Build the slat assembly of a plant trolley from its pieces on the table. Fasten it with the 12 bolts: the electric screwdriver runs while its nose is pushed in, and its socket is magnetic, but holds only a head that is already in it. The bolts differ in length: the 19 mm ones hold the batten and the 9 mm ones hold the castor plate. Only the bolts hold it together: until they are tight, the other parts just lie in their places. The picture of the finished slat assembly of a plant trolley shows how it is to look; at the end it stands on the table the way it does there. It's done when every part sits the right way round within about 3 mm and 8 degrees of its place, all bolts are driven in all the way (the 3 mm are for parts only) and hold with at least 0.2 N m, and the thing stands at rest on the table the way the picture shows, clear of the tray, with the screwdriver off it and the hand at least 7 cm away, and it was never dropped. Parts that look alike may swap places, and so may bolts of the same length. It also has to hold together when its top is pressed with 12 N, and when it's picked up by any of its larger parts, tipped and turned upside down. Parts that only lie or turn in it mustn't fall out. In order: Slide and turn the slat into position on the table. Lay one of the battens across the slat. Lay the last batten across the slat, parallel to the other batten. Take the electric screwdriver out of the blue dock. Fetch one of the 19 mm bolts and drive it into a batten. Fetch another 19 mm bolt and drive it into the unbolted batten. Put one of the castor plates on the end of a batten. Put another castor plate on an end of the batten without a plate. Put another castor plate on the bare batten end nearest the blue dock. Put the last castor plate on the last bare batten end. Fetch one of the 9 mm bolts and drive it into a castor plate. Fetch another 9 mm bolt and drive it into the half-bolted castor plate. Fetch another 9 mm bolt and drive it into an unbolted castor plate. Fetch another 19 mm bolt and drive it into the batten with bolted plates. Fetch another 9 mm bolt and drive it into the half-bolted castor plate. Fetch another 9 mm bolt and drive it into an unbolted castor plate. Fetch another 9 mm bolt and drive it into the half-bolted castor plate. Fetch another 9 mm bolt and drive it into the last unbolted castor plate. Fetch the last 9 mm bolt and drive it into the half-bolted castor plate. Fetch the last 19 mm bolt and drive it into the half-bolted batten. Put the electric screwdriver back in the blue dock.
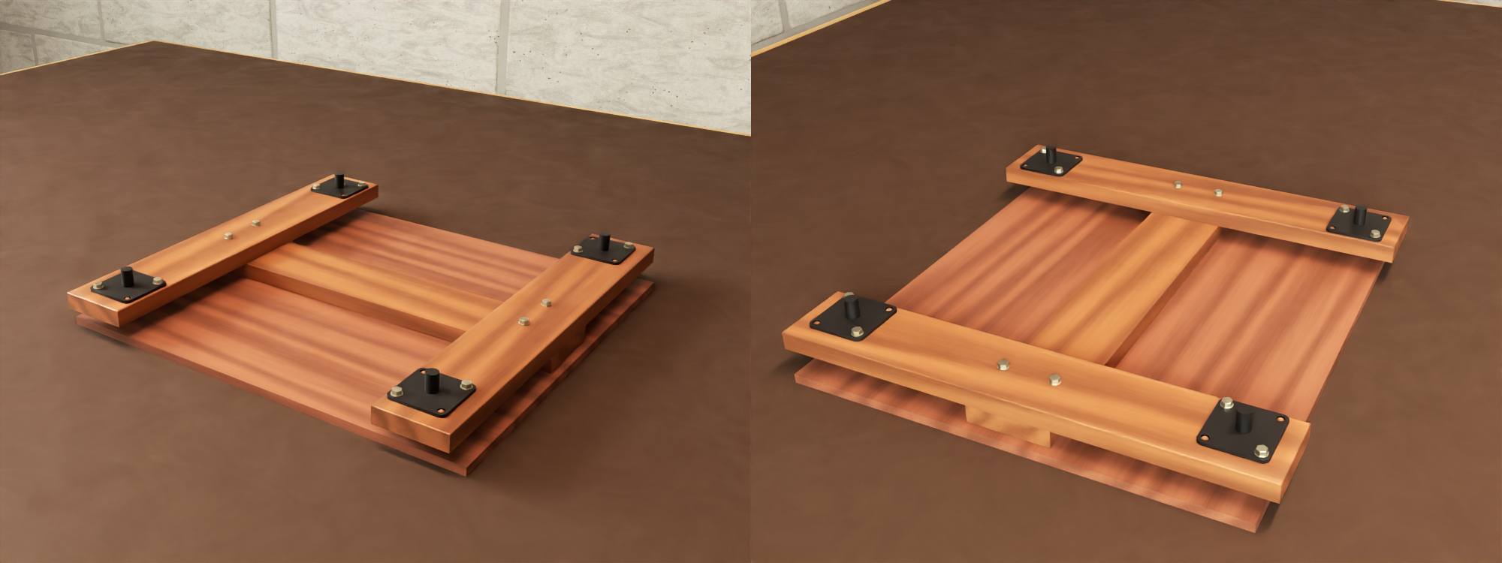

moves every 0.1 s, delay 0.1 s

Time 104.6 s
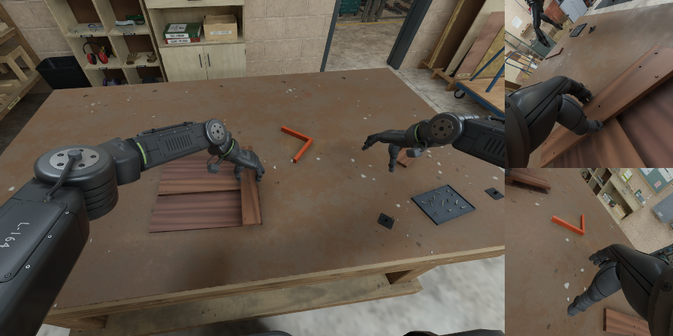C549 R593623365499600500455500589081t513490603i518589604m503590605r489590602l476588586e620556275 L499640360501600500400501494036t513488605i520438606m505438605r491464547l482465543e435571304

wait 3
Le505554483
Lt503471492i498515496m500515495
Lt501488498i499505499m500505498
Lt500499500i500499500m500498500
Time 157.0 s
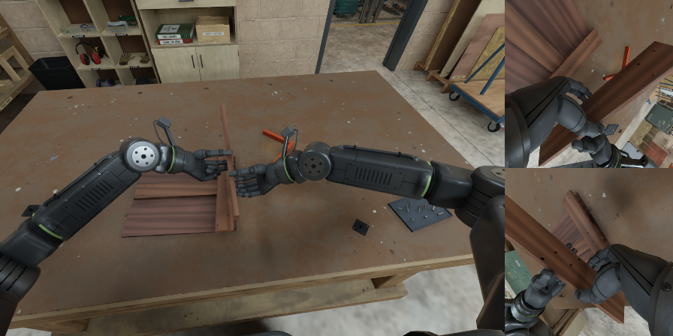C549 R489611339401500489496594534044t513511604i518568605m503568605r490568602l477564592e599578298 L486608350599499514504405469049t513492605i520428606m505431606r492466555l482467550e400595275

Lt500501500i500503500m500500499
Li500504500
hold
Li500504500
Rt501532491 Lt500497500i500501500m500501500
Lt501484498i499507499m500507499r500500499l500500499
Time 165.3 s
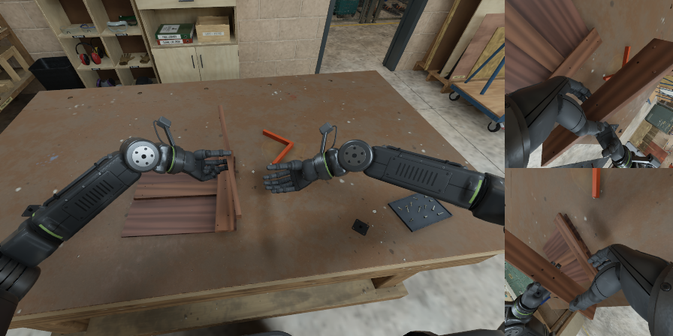C549 R511611341401500489496594534075t512495605i518583606m503583606r490584602l477581589e610575286 L486608350599499514504405469044t513490604i520433605m506433605r491464547l482465542e400595275

hold
hold
hold
Lt502468491m499517494
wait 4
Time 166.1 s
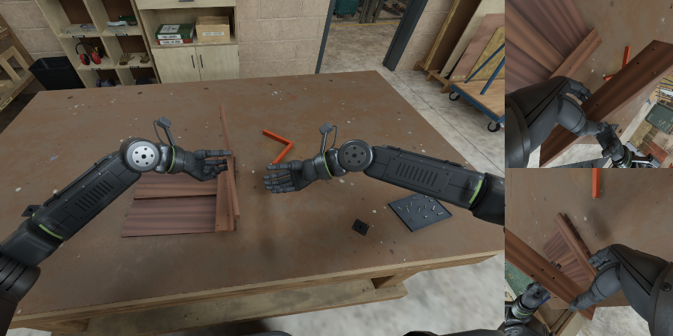C549 R511611341401500489496594534075t512495605i518583606m503583606r490584602l477581589e610575286 L486608350599499514504405469043t513490604i520433605m505434605r491464547l482465542e400595275

Lt501468492
R501500500 L499500499
R505500501503500498500 L494501499499500503500
R510501503506499495500 L486502499498500507500
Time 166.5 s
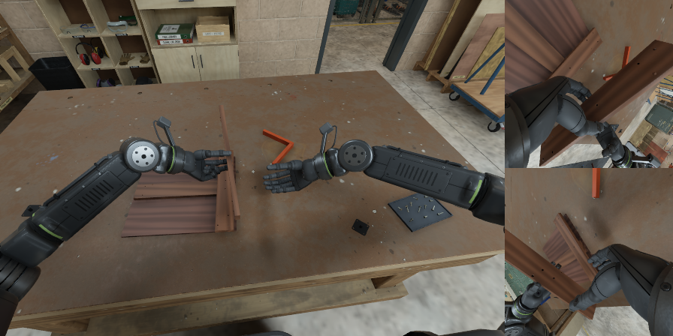C549 R511611341401500489496594534075t512495605i518583606m503583606r490584602l477581589e610575286 L486608350599499514504405469043t512490604i520433605m505433605r491464547l482465542e400595275

R518501505510498492500 L476504499497500513500
R524501507514497489500 L468506499495500518500
R528501508517496486500 L462508499494499521500t503467491
R530501509519495485500 L460509500493499523500
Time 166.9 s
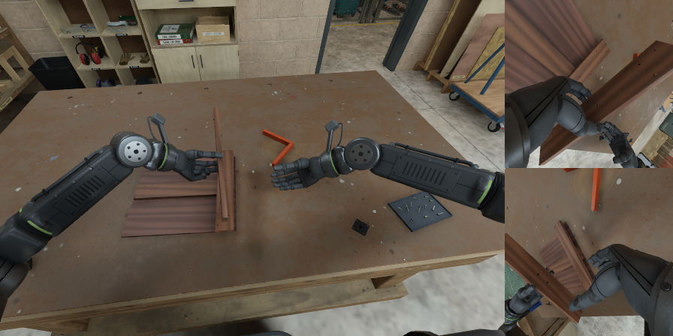C549 R517612343401510487503590544075t512495605i518583606m503583606r490584602l477581589e612574285 L478610351598514514517405473043t512490604i520434605m505433605r491464547l482465542e398592275

R532501509520495484500 L459509500493499525500e490472508
R533502509520495484500 L459509500492499525500e489466510
R533502508520495484500 L458509500493499526500e489461511
R532502508520495484500 L458509499493498525500e491460511
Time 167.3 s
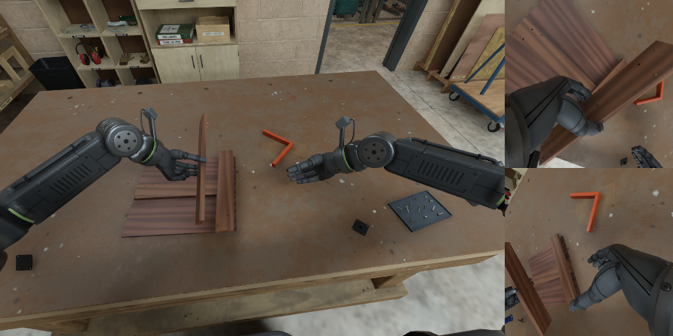C549 R527613346405529486515577562075t512495605i518583606m503583606r489584602l477581589e615570281 L465614351591539513541411480043t512490604i520434605m505433605r491464547l482465542e394584277

R532502508520494484500 L458509500493498526500e494461511
R532502509520493484500 L459509500493498525500e498462512
R532503509519492484500 L459509501493497526500e501464513
R532502510518490484500 L459508502493497526500e503465513
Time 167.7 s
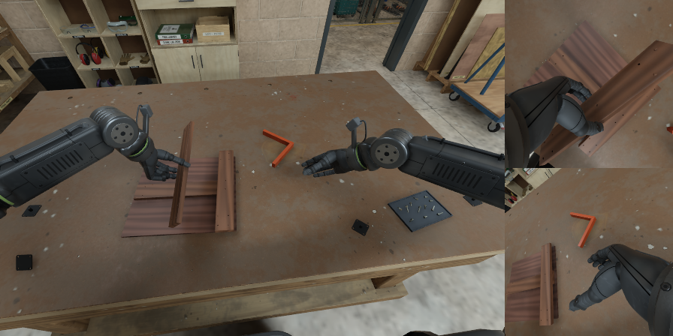C549 R538615349413548488522558578075t512495605i518583606m503583606r490584602l477581589e618567278 L452619351577563511564424487043t512490604i520434605m505433605r491464547l482465542e391572280

R532503510516489484500e504493494 L458508502494497526500e506466514
R533503510516488484500 L458508502494497526500e508468514
R533503510515487484500e504493495 L458509501494497526500e511469515
R533503509515487484500 L459510501494497526500e514472516
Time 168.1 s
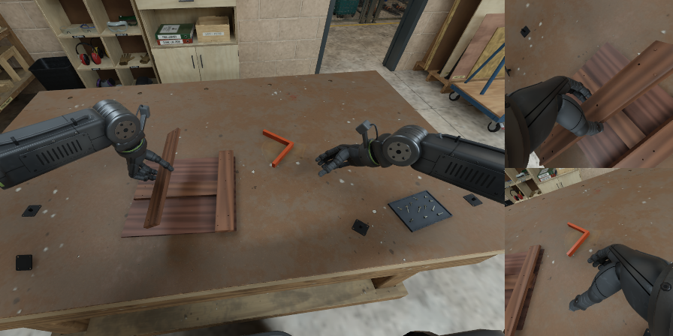C549 R549616352424565489520539590075t512495605i518583606m503583606r490584602l477581589e620565275 L438622352556582508583444493043t512490604i520434605m505434605r491464547l482465542e392560283

R532502508515487484500 L459509501495497526500e517473516
R531503508515487483500e503496494 L460510501495497526500e520475518
R531504508515486483500 L460511500495497526500e523477519
R531504509514486483500 L461511499495497526500e525481519
